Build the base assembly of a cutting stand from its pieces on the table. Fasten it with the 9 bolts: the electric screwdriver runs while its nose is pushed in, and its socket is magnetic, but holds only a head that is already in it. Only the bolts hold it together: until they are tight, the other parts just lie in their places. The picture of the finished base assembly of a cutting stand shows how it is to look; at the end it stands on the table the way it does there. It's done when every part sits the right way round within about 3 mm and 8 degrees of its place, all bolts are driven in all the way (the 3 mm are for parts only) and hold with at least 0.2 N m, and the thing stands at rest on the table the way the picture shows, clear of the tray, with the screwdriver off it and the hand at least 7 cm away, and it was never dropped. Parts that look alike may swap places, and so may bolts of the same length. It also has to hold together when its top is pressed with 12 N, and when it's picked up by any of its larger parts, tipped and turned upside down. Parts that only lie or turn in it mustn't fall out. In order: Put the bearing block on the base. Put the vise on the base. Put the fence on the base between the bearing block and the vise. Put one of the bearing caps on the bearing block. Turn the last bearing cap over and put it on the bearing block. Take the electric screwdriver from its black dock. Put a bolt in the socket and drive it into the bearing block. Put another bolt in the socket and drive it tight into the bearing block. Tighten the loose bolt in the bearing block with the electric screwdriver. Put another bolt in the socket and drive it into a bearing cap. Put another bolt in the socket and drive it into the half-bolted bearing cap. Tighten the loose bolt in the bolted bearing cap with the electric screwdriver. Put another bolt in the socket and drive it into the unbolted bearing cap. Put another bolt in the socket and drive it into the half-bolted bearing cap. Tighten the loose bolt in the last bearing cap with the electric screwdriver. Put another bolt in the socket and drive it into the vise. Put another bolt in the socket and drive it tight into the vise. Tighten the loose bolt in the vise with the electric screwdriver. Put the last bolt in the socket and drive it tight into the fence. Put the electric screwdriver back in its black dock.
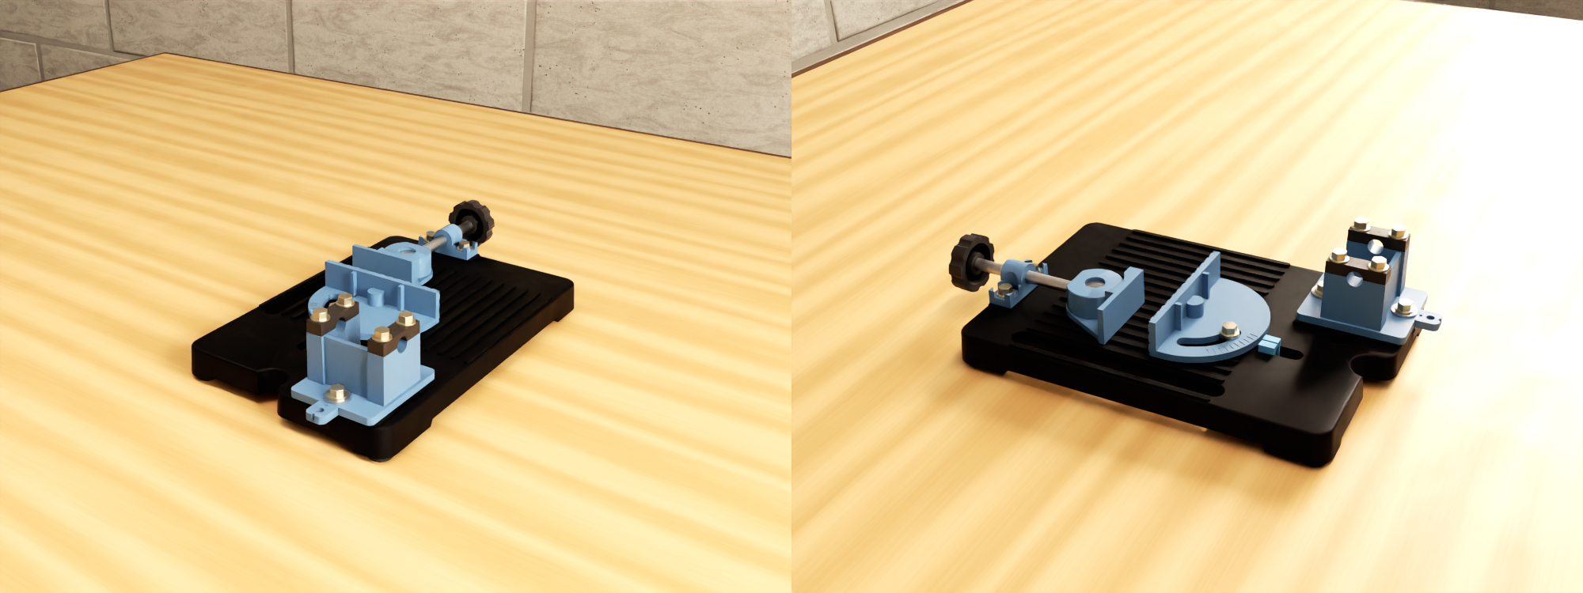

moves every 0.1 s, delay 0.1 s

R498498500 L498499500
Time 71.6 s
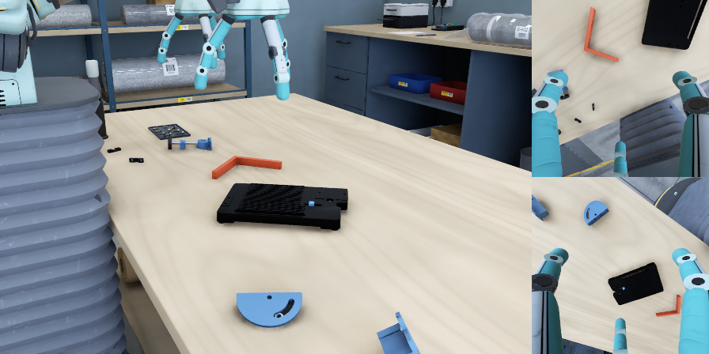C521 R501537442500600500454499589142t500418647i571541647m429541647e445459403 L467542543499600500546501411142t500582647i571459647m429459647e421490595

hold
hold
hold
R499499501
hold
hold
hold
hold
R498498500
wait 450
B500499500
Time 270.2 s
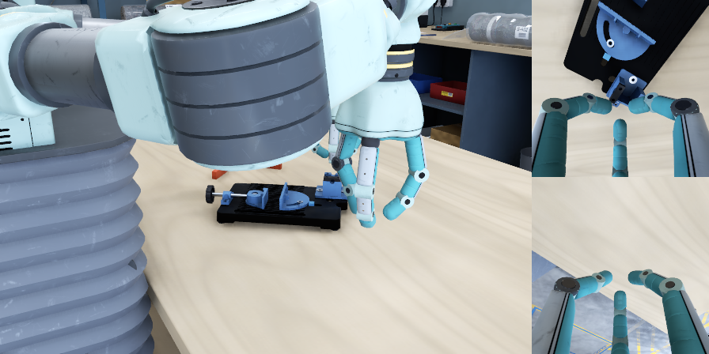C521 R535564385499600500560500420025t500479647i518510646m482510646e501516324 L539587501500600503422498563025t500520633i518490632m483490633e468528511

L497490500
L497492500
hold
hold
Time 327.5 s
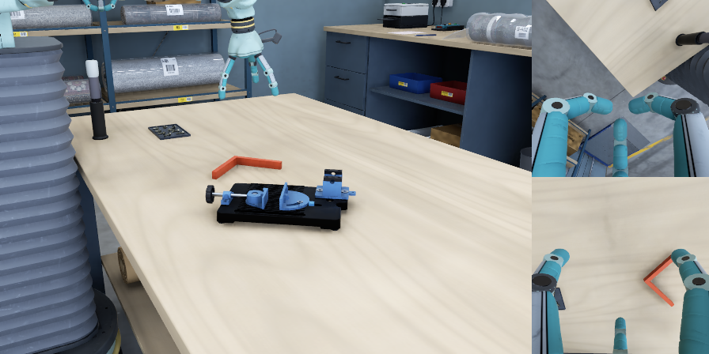C521 R494568597510599511485513402139t500422647i567539647m433539647e448499532 L367524708500600500530500405024t500520633i517490632m483490633e302490715

R481486504t500509499i491495499m509495499
R470478509t500506500i491494500m509495500
R460471513t500505500i490494500m509495500
R454467515t500505500i490494500m510494500
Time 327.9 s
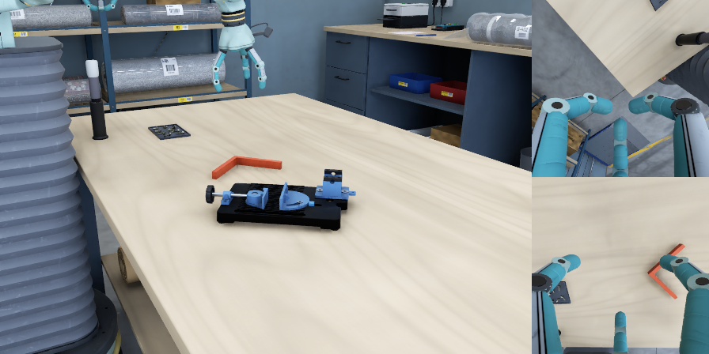C521 R487563600510599511485513402112t500435647i555532647m445532647e448495530 L367524708500600500530500405024t500520633i517490632m483490633e302490715

R450466516t500506500i490494500m510494500
R449469516499498500500t500507500i490494500m509494500
R447474517499495500500t500508500i490494500m510494500
R445481517498490501500t500509500i490494500m510494500
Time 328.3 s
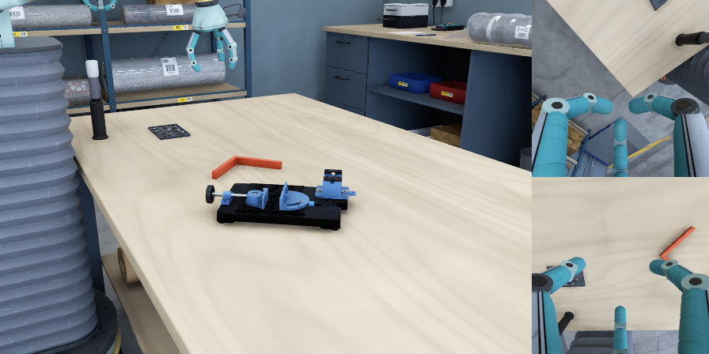C521 R469551606511599511487512402090t500442647i543525647m456525647e447487530 L367524708500600500530500405024t500520633i517490632m483490633e302490715

R444489518497486501500t500509500i496498500m509495500
R442494518496484501500t500509500i495498500m505498500
R441497519496482501500t500511500i497498500m504498500
R441498519497481501500t500502500i495497499m505497499
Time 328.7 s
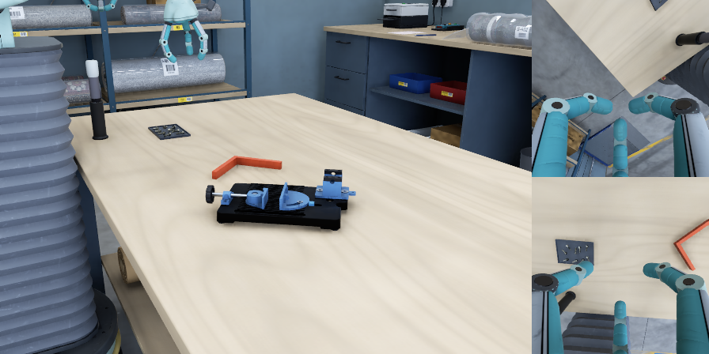C521 R448547613509599509504508400071t500453647i536521647m465520647e445482536 L367524708500600500530500405024t500520633i517490632m483490633e302490715

R441499518497481501500t500511498i483490495m516490495 L499498498
R440499518497481501500t500520494i473484489m527485489
R440499518497481501500t500523494i474485489m525485489
R440499519497481501500t500497502i512507504m488507504
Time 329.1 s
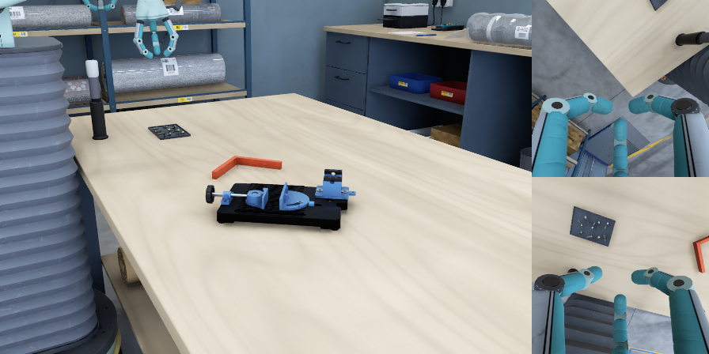C521 R427547620506600506528505404030t500469643i517510641m483510641e443479547 L367524708500600500530500405024t500520633i517490632m483490633e302490715

R440499519497481501500
R440499519497481501500
R441499519497482502500m490506502
R441498519497482502500t500498500
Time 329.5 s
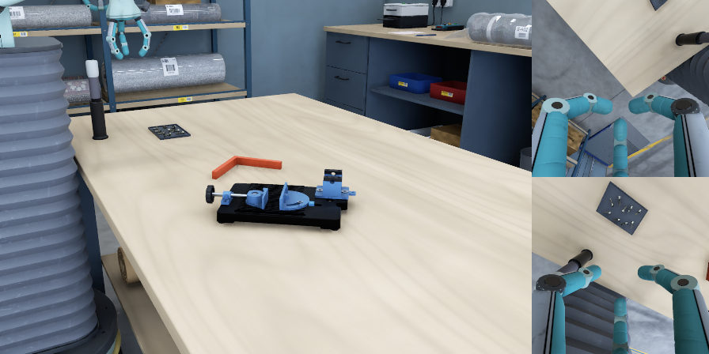C521 R405547628504600503550501413058t500462647i532518647m468518647e437477562 L367524708500600500530500405024t500520633i517490632m483490633e302490715

R442498519498482502500
R446499517498483502500
R454499514499485501500
R466499510499489501500
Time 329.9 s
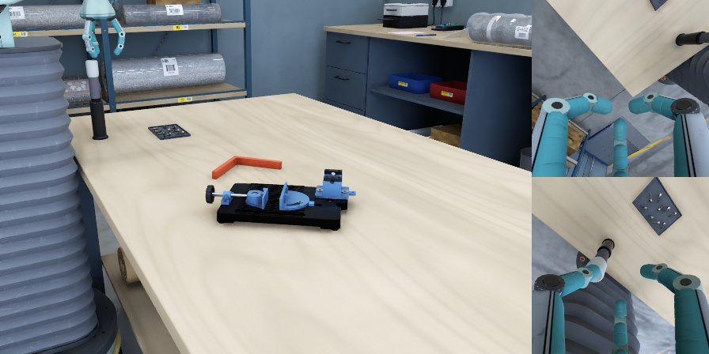C521 R384547635501600500567499426062t500461647i534519647m466519647e428476578 L367524708500600500530500405024t500520633i517490632m483490633e302490715

R479499505499493501500
R489499501
hold
hold
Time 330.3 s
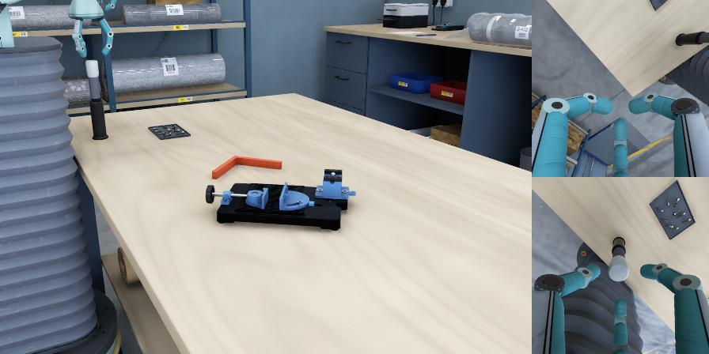C521 R377547637501600499573499432062t500461647i534519647m466519647e423476585 L367524708500600500530500405024t500520633i517490632m483490633e302490715

hold
hold
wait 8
R499501499501499500500
R498506500
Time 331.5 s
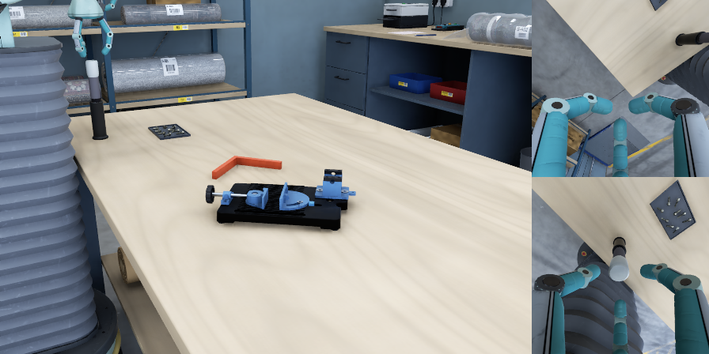C521 R377548637501600499574499432062t500461647i534519647m466519647e423476585 L367524708500600500530500405024t500520633i517490632m483490633e302490715

R498512500
R498516500
R499521500
R499526500
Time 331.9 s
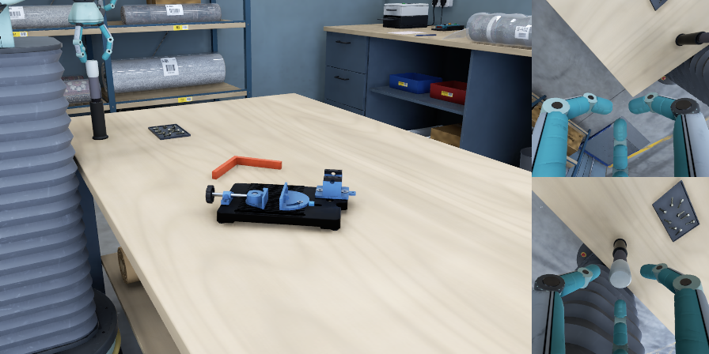C521 R377553638501600500574500433062t500461647i534519647m466519647e423480587 L367524708500600500530500405024t500520633i517490632m483490633e302490715

R500534499
R499541498
R499541498
R499537498
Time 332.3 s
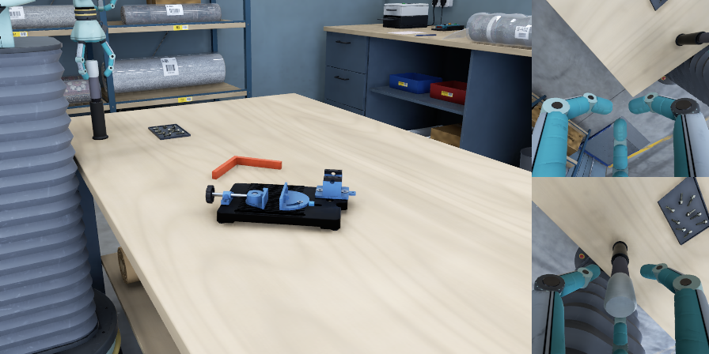C521 R377566638501600500574499433062t500461647i534519647m466519647e424487589 L367524708500600500530500405024t500520633i517490632m483490633e302490715

R500527498
R500519498
R500511499
R499508499
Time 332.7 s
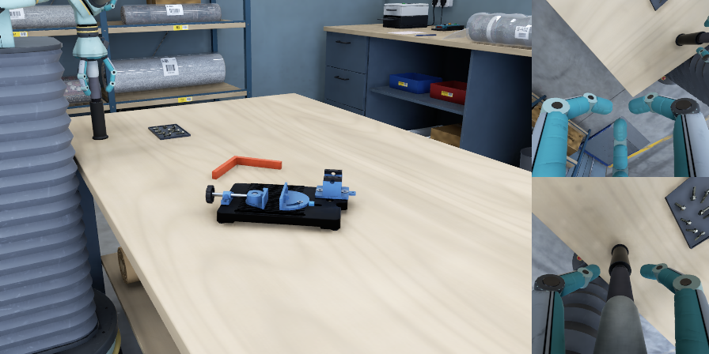C521 R377576638501600500574499433062t500461647i534519647m466519647e424495590 L367524708500600500530500405024t500520633i517490632m483490633e302490715

R499504499
hold
hold
Rt500505500i495497500m505497500
hold
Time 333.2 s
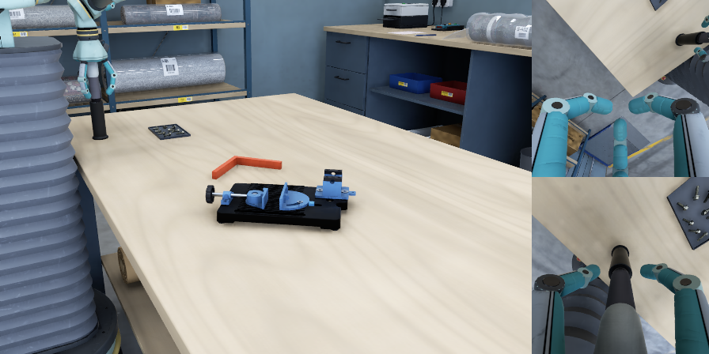C521 R377577638501600500574500433062t500461647i534519647m466519647e424496591 L367524708500600500530500405024t500520633i517490632m483490633e302490715

Rt500505500
Rt500505500i495497500m505497500
Rt500505500i495497500m505497500
Rt500505500
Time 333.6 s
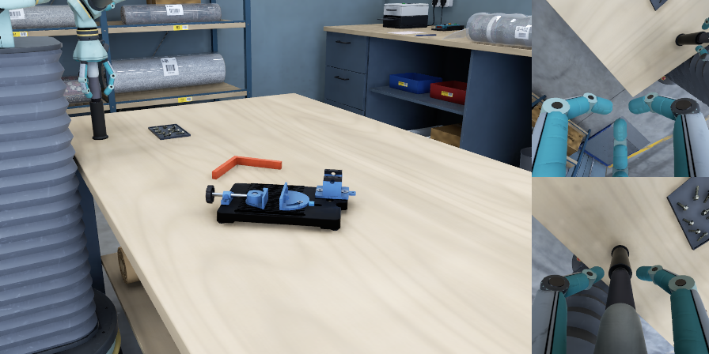C521 R377577638501600500574500433048t500468647i528516647m472516647e424496591 L367524708500600500530500405024t500520633i517490632m483490633e302490715

Rt500505500i495497500m505497500
Rt500505500i495497500m505497500
Rt500505500i495497500m505497500
Rt500505500i495497500m505497500
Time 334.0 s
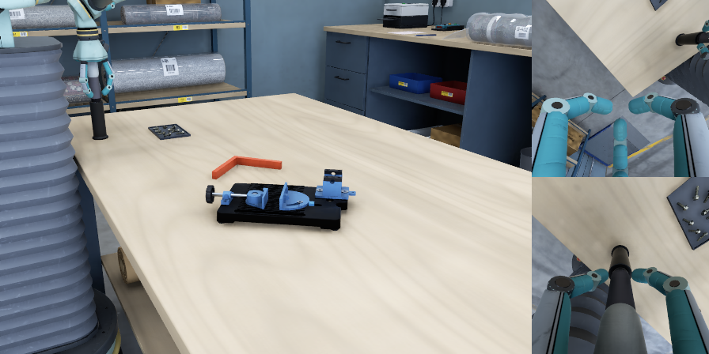C521 R377577638501600500574500433035t500474647i522513647m478513647e424496591 L367524708500600500530500405024t500520633i517490632m483490633e302490715

Rt500505500i495497500m505497500
Rt500505500i495497500m505497500
Rt500505500i499500500m503499500
Rt500506497i490495495m509495495
Rt500516492i478488487m521488487
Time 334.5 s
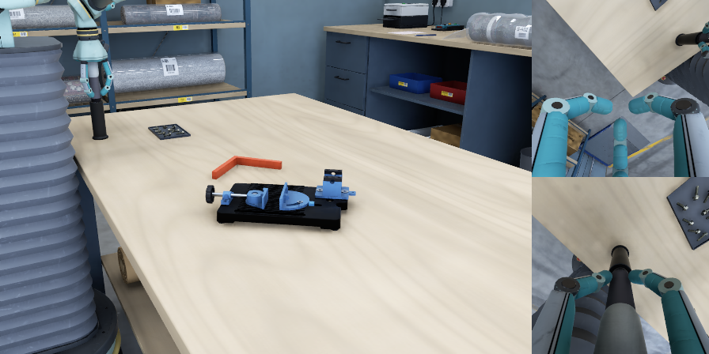C521 R377577638501600500574500433025t500479647i518511647m482510647e424496591 L367524708500600500530500405024t500520633i517490632m483490633e302490715

R500500498t500524486i468482477m531482477
Rt500525485i468481476m532482476
hold
Rt500524486m531483477
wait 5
R500497498
R500494498
R500485498
R500475498
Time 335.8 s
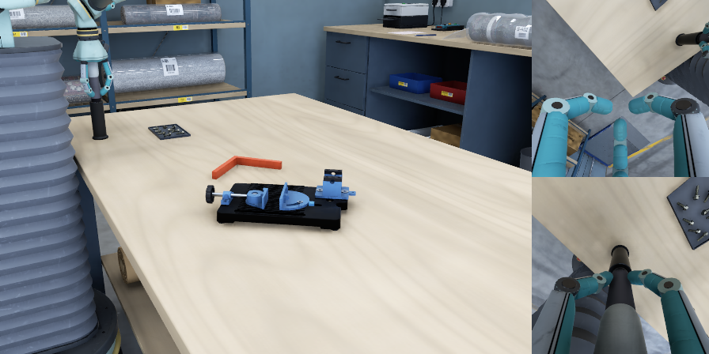C521 R377577638500600500574500433022t500480646i517510646m484509646e424496590 L367524708500600500530500405024t500520633i517490632m483490633e302490715

R499462499
R498453499
R499448499e498471493
R499447499
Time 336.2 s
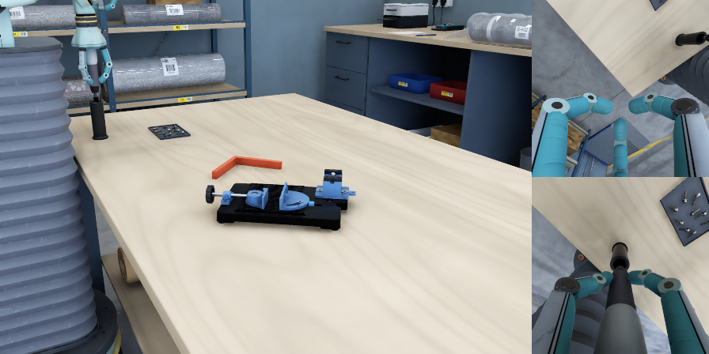C521 R377566638501600500574500433022t500481646i517510646m484509646e424488589 L367524708500600500530500405024t500520633i517490632m483490633e302490715

R499452499
R499457498
R500468498
R500477498
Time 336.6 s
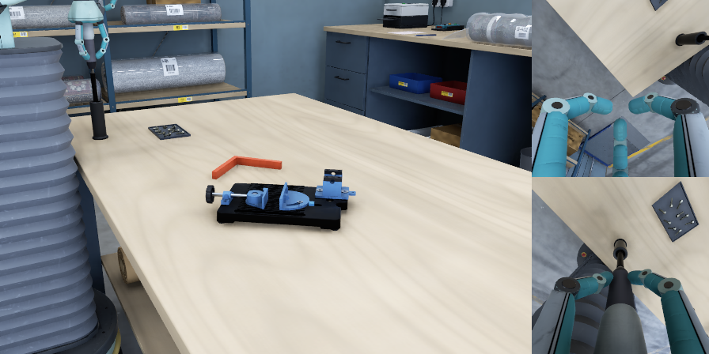C521 R376548638501600500574500433022t500481646i517510646m484509646e423477586 L367524708500600500530500405024t500520633i517490632m483490633e302490715

R500484499
R499487499
R500490499
hold
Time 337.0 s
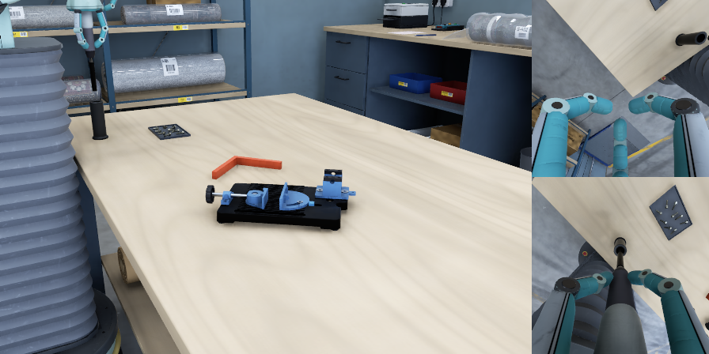C521 R377542638500600500574500433022t500481646i517510646m484509646e422473585 L367524708500600500530500405024t500520633i517490632m483490633e302490715

hold
hold
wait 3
B500496500
B500487500
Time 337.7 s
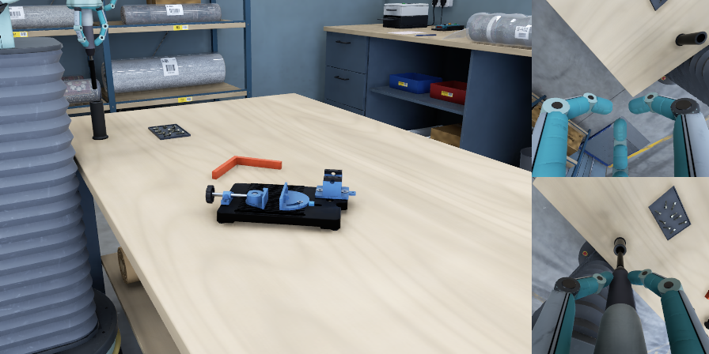C521 R377541638500600500574500433022t500481646i517510646m484509646e422472584 L367524708500600500530500405024t500520633i517490632m483490633e302490715

Rm531484477 B500476500
B500466500
B500457500
B500448500
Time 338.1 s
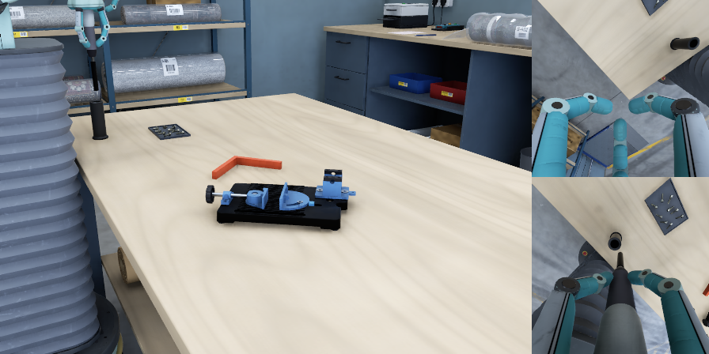C521 R381541630501600500574499433022t500481646i517510646m484509646e427472575 L371524701500600500531500405024t500520633i517490632m483490633e307490707

B500442500
B501437500
B501434500
B500433500
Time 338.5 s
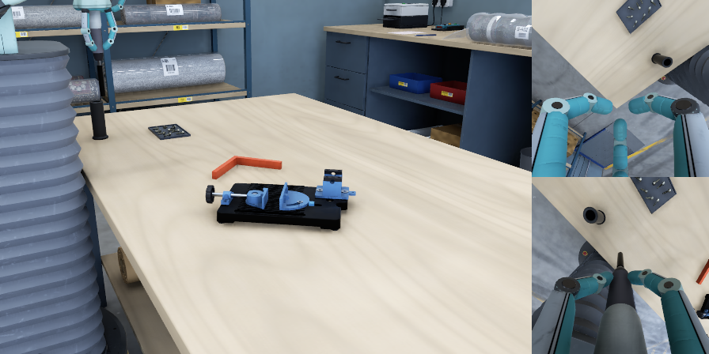C521 R392541608500600500574500433022t500481646i517510646m484509646e438472554 L382523678500600500530500405024t500520633i517490632m483490633e318490685

Ri468482476 B500434500
B500436500
B500440500
B500446500
